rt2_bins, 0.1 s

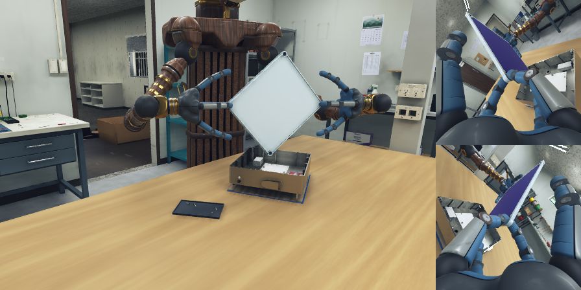R 670 -246 1073, 11 99 1, 99 -11 10, 0, tips 0 -11 178, 116 0 177, 0 9 178, -116 0 177. L 710 135 1072, -9 -100 1, -99 9 -10, 2, tips 0 10 178, 115 0 177, 0 -12 178, -116 0 176. Base. Camera 1654 -655 1198, -91 34 -25, 35 94 1

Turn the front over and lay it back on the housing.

0 128 128 126 126 113 128 255 128 128 128 128 128 128 128 128 128 128 128 128 128 127 126 127 114 127 255 128 128 128 128 128 128 128 128 128 128 128 128 128 128 128
